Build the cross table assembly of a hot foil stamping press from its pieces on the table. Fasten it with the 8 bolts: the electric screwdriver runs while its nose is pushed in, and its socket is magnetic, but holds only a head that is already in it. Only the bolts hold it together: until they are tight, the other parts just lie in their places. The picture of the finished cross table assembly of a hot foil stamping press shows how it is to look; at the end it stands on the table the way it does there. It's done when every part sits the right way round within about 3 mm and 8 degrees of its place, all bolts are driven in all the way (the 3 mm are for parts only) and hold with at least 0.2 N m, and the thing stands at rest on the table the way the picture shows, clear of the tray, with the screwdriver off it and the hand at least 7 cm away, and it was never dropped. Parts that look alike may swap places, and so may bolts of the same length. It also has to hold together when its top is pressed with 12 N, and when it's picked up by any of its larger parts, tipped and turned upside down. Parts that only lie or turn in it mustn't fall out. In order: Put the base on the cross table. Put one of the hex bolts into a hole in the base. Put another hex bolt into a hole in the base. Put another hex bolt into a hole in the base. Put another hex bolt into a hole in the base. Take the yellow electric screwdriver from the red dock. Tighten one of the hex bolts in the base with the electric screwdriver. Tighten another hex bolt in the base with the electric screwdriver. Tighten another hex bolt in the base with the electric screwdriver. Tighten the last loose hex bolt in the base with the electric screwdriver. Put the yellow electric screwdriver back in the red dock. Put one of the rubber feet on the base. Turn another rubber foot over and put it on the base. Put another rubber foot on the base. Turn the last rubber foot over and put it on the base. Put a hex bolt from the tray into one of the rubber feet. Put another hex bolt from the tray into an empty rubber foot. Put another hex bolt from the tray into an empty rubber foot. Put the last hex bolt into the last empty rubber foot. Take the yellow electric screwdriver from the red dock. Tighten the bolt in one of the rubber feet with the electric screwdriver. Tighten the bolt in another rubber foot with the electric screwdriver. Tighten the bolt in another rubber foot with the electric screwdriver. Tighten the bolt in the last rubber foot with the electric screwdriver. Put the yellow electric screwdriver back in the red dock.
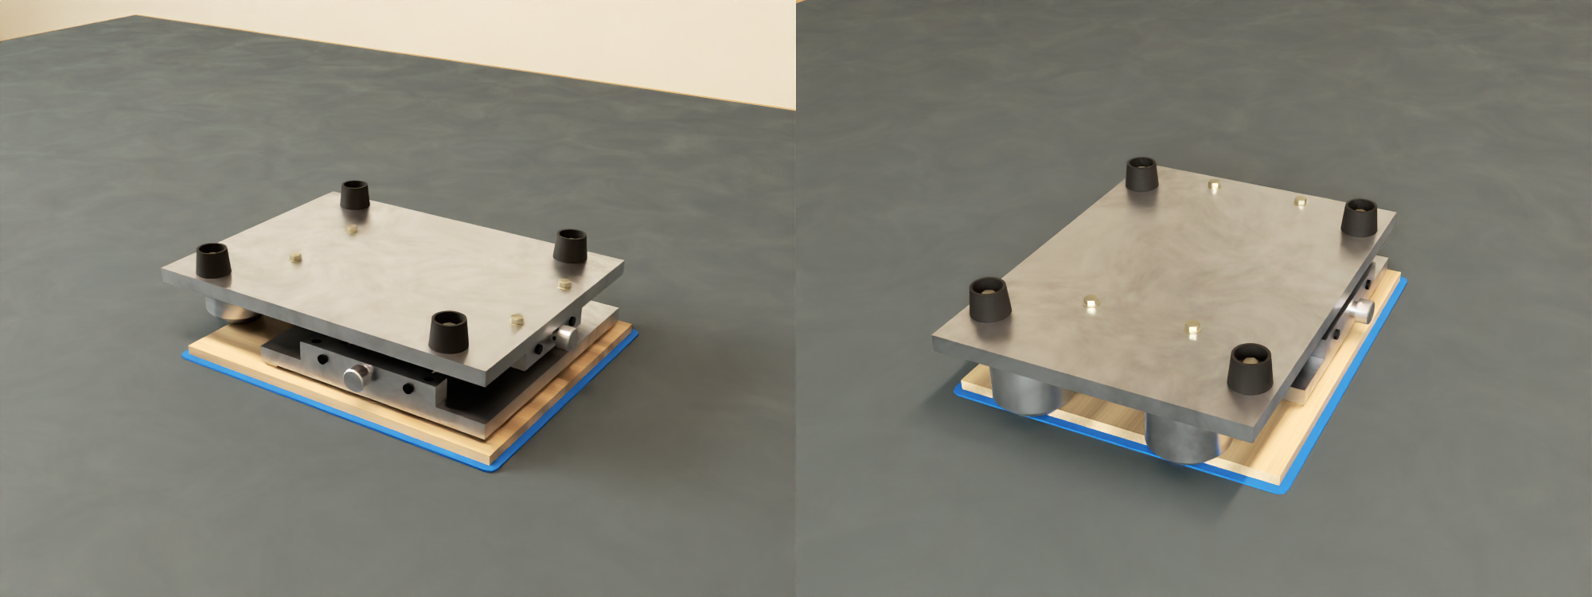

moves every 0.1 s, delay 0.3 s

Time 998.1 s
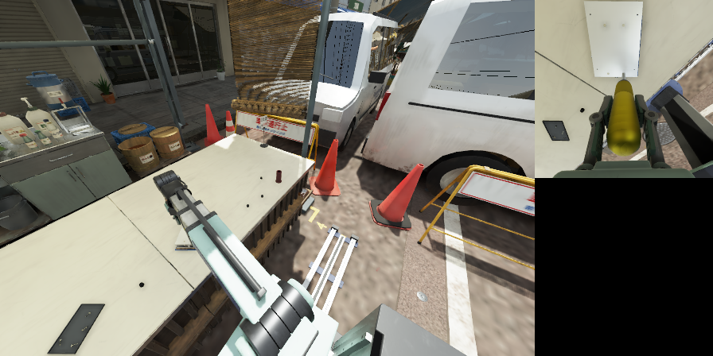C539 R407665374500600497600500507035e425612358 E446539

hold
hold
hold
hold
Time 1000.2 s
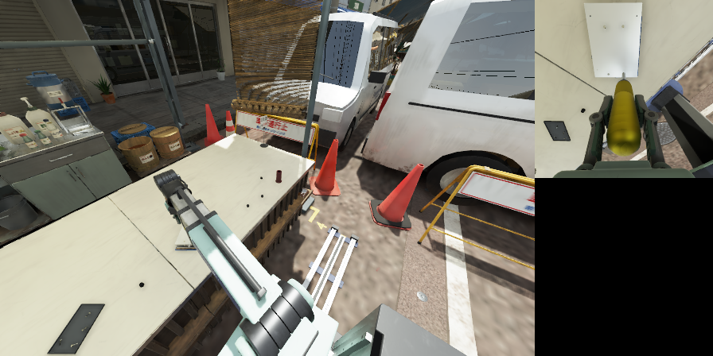C538 R405658375500600498600500506035e423606358 E446539

hold
hold
hold
hold
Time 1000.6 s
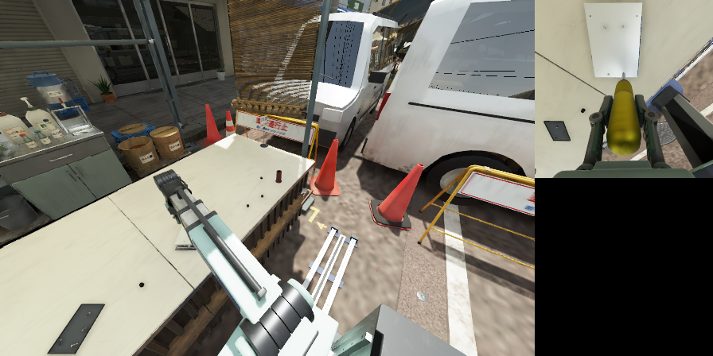C538 R405658375500600498600500506035e423606358 E446539

hold
hold
hold
hold
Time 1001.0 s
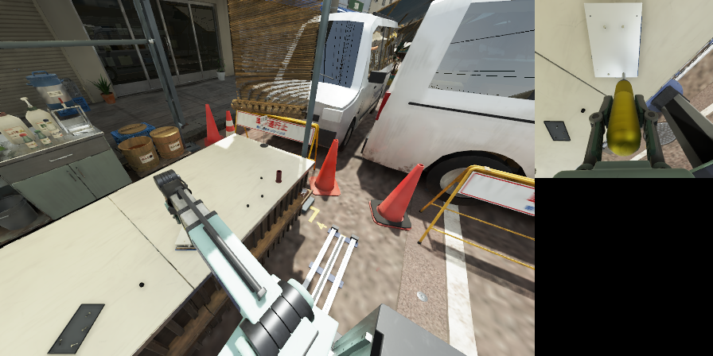C538 R405658375500600498600500506035e423606358 E446539

hold
hold
hold
hold
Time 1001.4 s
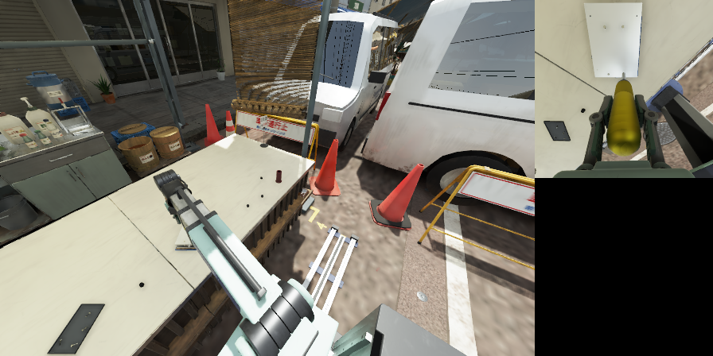C538 R405658375500600498600500506035e423606358 E446539

hold
hold
hold
hold
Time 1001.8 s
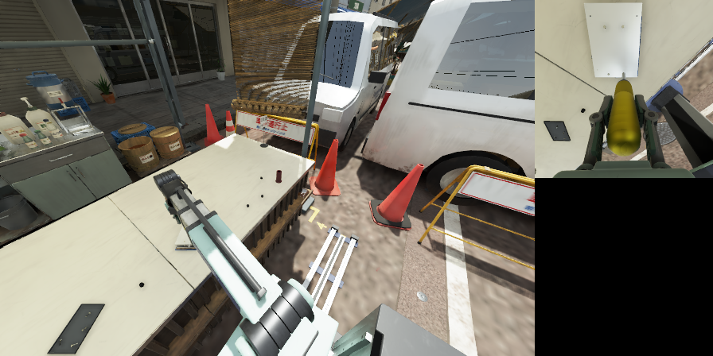C538 R405658375500600498600500506035e423606358 E446539

hold
hold
hold
hold
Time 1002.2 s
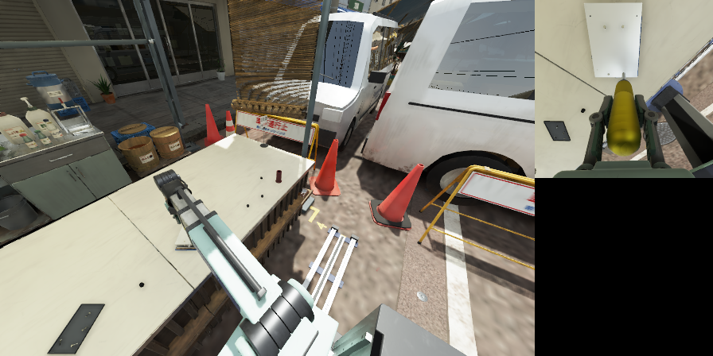C538 R405658375500600498600500506035e423606358 E446539

hold
hold
hold
hold
hold
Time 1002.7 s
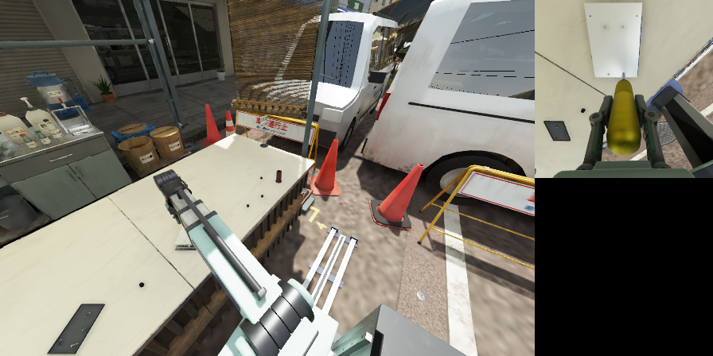C538 R405658375500600498600500506035e423606358 E446539

hold
R500500500
R499500501
R499502502
R499504502
